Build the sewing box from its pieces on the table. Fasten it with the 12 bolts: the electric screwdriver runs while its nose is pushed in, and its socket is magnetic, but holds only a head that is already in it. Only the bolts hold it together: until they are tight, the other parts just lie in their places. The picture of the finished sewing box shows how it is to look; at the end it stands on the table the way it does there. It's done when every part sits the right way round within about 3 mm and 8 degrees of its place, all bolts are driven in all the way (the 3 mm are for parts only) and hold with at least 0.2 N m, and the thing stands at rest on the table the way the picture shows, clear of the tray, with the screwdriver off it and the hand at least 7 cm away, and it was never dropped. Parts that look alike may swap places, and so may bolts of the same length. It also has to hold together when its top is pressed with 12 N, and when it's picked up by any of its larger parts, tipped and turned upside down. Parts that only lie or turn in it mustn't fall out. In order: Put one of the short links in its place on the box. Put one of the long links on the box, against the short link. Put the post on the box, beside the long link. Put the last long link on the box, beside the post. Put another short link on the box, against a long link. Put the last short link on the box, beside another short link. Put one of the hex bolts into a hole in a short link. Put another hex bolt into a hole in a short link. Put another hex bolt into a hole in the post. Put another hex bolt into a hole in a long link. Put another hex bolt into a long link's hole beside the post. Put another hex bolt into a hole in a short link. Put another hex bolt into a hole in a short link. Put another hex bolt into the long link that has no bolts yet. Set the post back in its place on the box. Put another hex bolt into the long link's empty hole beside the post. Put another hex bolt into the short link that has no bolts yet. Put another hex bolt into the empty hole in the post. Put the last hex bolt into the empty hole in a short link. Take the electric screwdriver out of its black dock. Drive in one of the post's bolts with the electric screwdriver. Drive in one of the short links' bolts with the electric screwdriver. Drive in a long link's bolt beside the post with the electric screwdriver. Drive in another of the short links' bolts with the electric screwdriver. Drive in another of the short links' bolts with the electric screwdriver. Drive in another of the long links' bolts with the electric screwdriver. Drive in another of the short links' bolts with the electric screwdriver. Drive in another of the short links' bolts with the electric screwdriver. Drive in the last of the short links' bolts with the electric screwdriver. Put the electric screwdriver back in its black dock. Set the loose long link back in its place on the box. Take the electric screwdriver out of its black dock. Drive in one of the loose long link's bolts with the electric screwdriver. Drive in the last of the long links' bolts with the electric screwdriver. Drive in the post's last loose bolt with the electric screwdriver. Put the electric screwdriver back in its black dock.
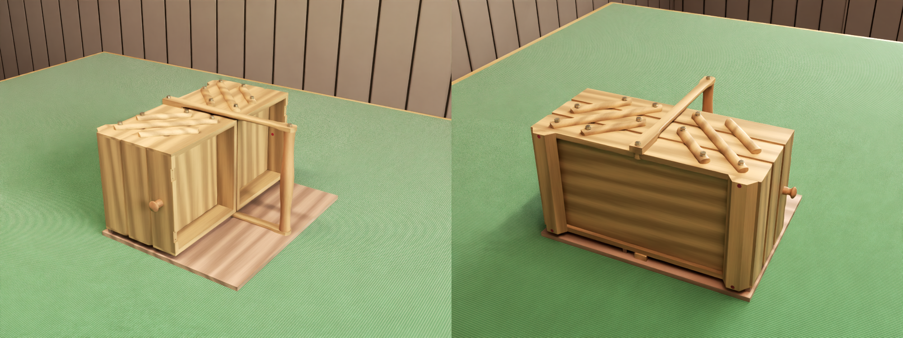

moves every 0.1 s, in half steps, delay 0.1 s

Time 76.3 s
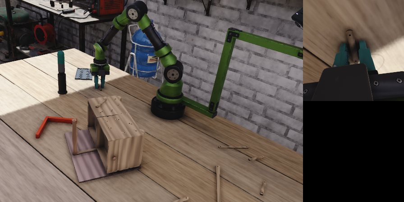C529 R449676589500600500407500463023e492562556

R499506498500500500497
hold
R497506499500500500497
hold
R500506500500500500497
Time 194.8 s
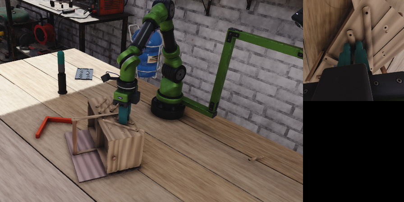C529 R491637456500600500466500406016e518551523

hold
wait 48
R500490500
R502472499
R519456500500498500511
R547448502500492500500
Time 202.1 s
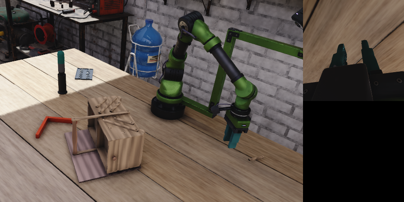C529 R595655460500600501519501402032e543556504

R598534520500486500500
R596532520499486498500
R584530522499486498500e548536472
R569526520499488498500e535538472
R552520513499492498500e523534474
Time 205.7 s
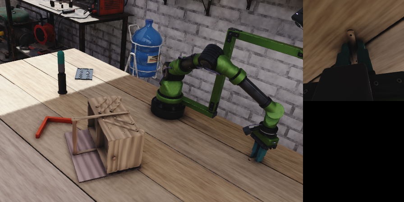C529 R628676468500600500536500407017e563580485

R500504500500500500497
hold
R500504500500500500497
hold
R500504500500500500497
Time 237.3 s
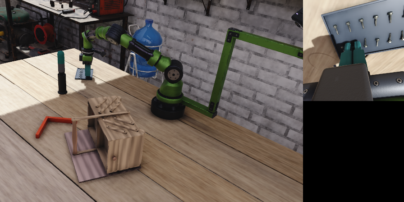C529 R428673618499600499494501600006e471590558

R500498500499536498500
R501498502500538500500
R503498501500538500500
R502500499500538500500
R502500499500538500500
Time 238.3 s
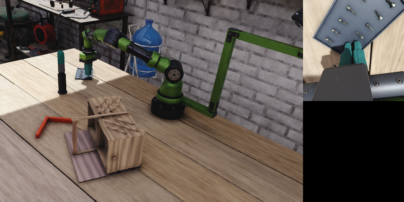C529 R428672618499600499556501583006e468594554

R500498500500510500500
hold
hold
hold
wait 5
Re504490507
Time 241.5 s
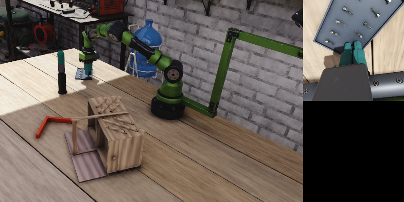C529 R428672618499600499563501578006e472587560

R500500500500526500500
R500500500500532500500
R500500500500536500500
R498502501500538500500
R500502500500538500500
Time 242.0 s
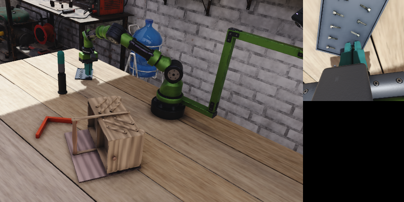C529 R428672618499600499582501558006e471589558

R500500500500538500500e493514490
R500500500500538500500
R500500500500536500500
R500500500500536500500
R500500500500538500500
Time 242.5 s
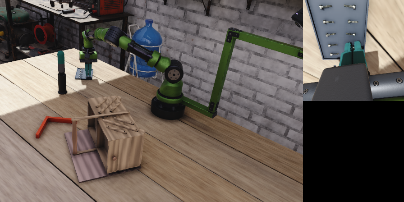C529 R428672618499600499596501526006e469592556

R500500500500538500500
R500500500500538500500
R500500500500536500500
R500500500500536500500
R500500500500538500500
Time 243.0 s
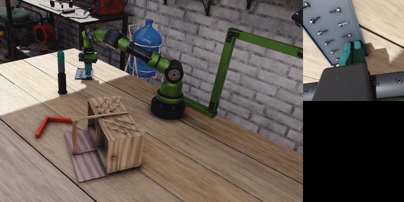C529 R428672618499600499600501492006e468595554

R500500500500538500500
R500500500500536500500
R500500500500536500500
R500500500500538500500
R500500500500538500500
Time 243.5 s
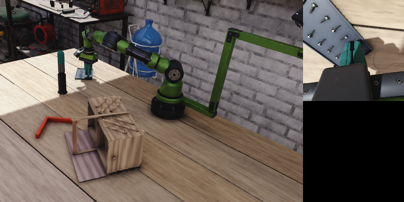C529 R428672618500600500591500458006e467597553

R500500500500536500500
R500500500500536500500
R500500500500538500500
R500502500500538500500
R500502500500538500500
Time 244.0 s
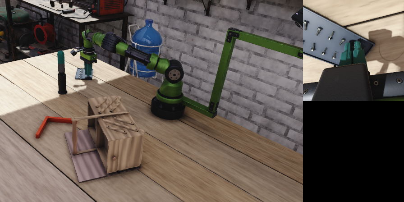C529 R428672618500600500570500429006e466600552

R500502500500538500500
R500500500500536500500
R500502500500536500500
R500502500500538500500
R500502500500538500500
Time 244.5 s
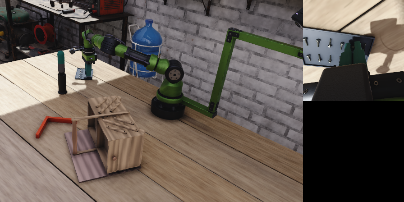C529 R428672618500600500542500409006e466602551

R500502500500536500500e496518493
R500502500500532500500
R500504500500528500500
R500504500500522500500
R499506498500516500500
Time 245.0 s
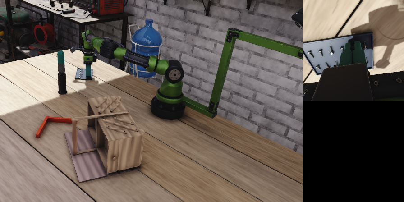C529 R428673618500600500513500401006e465606550

R500508500500510500500
R501514502
R501512502
hold
hold
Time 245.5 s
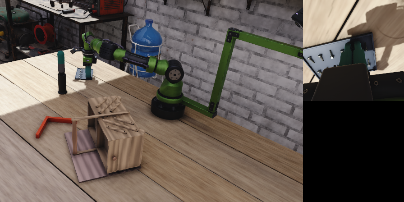C529 R428675618500600500507500400006e464608550

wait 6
R500502500500500500514
R500502500500500500506
hold
hold
hold
hold
hold
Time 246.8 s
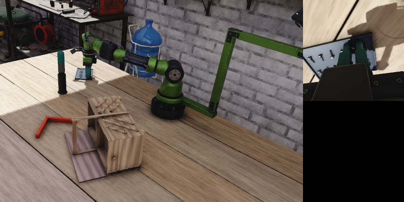C529 R428675618500600500507500400012e464608550

hold
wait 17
R500498500501500502500
R500488500499500504500
R500480500499500511517
R500482500498500521500
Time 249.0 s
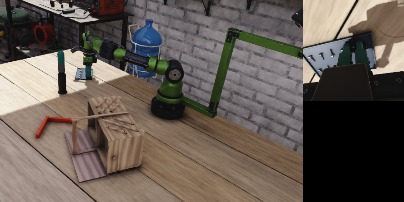C529 R428673618498600500506500400012e464607550

R500488500499500530500
R500492500498500534500
R500494500496500535500
R502492499497500537500e508476498
R502492499497500537500
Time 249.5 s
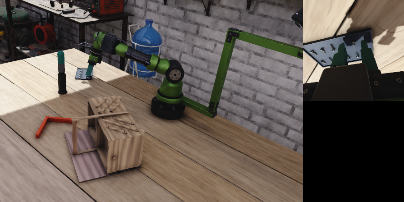C529 R428671618469595497506499400029e466599547

R503494501499500536500
R503492501497500537500
R504492501497500537500
R504492499497500537500
R504492499498500534500
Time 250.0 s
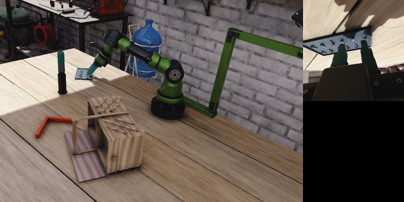C529 R429668618439579496507499400029e469593549

R504492501498500534500
R504494501496500535500
R504494501497500532500e502504533
R503494501498500528500e496518520
R502496499498500521500e491526511
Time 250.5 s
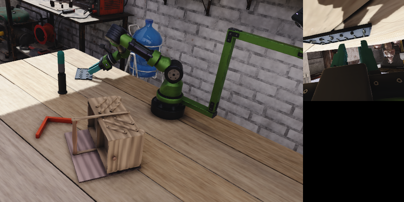C529 R430666619418556495506500400029e470590557

R502496499498500515500e491524505
R503498501500500508500
hold
R500500500
hold
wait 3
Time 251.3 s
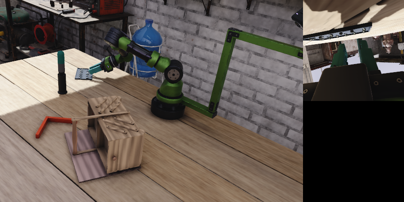C529 R430666619413548494506500400029e469594559

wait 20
R500502500500500500483
R496510499
R491516499500502500500
R491518497500504500500
R491516497498504501500e493518490
R493512498
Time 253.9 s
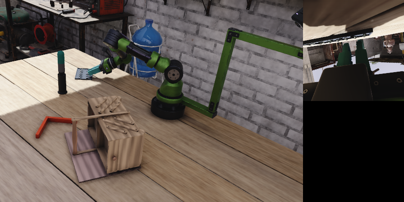C529 R429669618412548496505500400012e468596558

R494508500
R496508499
R496510501
R496510501
R498508501
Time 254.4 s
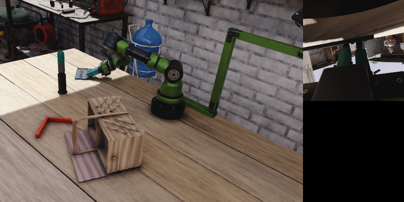C529 R427672618412548496504499400012e467599558

hold
hold
R500504500499500498488
hold
hold
hold
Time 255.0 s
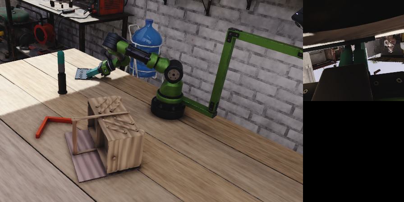C529 R427672619412548496504499400006e467600558

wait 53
R503490497
R503474497
R499462477499492496500
R498460446495478491500
R498464427493470490500
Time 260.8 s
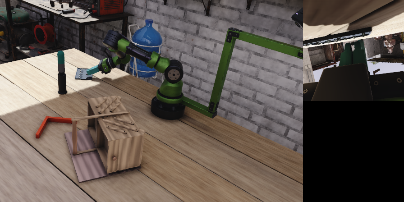C529 R427667616413549494506498400006e468596556

R498470421492466488500e513462475
R502474418494464487500
R505476417495462489500
R508476418495462489500
R508474418497462490500
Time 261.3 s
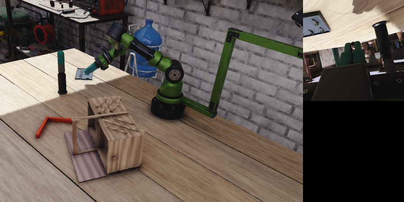C529 R428659596425557466535491407006e472585550

R509474422500462492500
R510476426500462492500
R513476427500462492500
R517476426500462494500
R519476427501460496500
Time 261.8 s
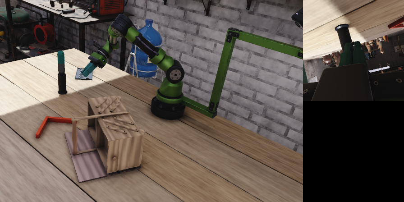C529 R430653575446562443564486424006e478575544

R520476429501460496500e521478479
R518476431501462496500
R519476433503462497500
R522478437504462499500
R523478438504462501500
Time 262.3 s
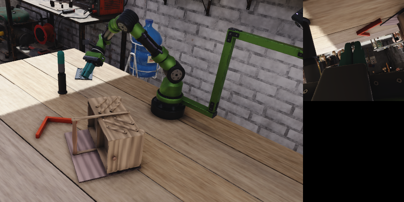C529 R436646556471565430586485451006e484568538

R523478438504462501500
R523478440504462501500
R524478442505462503500
R526478444505462503500
R525478444506462505500
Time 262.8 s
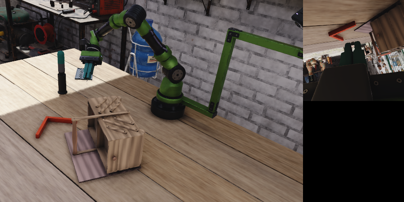C529 R442640540496568427598488483006e492562534

R523478447506464505500
R526480448504464507500
R528480449504462507500
R527478452505462509500
R527478452505464509500
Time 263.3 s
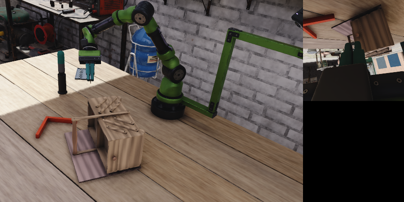C529 R449635525516572433598493517006e500557530

R527480452505464509500
R527480452505464511500
R526478454507464510500
R527478458508466512500e534488487
R527482460508466512500
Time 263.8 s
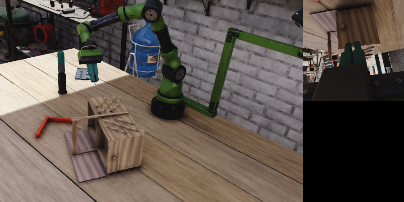C529 R456629513530578445588500548006e509553528

R527486460506466513500
R525486459507466515500
R525486459507466515500
R525488461507466515500
R527490460505466515500
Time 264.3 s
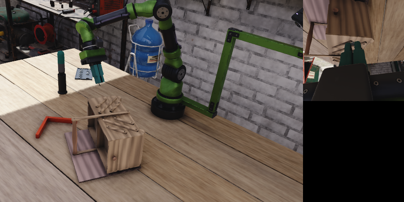C529 R464625502534586461568506573006e517550526

R525492459503466516500
R523492459503466516500
R523492459503466516500
R524494457502466518500
R524494457500466519500
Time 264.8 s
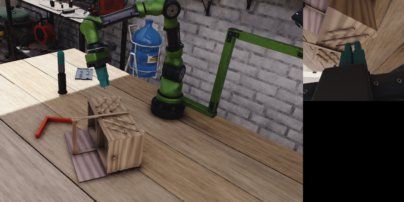C529 R470623491531592475540511591006e524548527

R524496457499466517500
R524496455499466517500
R522496456499466517500
R522498456497468518500
R524504455497468518500
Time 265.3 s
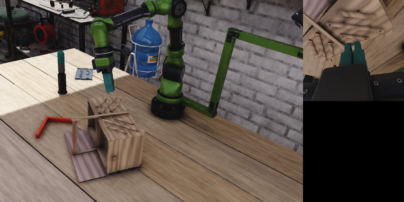C529 R477621479522596483507515599006e529547528

R524506455496468520500
R524504455496468520500
R525506452495468518500
R523508453495468518500
R521510454494468521500
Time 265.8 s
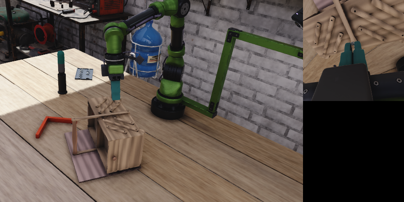C529 R483623467509598485475517595006e532547528

R521508454494468523500
R522506451494470523500
R522504451494470523500
R522506451494470523500
R524506451494470521500
